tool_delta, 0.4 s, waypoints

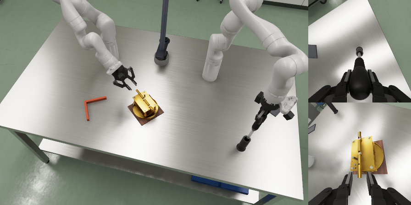R -139 1073 836, 58 77 -26, -76 40 -51, 30. L 448 923 538, 2 100 -4, -70 -1 -71, 34. Camera 1235, -1 83 56, 100 1 0

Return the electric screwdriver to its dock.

R500500500500500500500 L499501507500500500490
